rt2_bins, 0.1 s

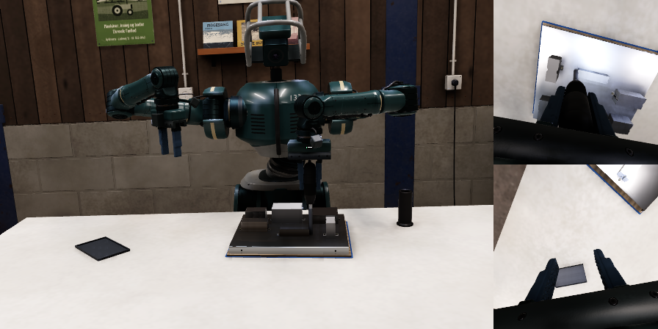R 390 -300 1017, 0 0 -100, 69 72 0, 54. L 471 88 927, 0 -1 -100, -6 -100 1, 33. Base. Camera 1792 35 1279, -97 -8 -21, -8 100 -5

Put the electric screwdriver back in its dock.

0 128 128 128 128 128 128 130 128 129 134 128 128 128 220 128 128 128
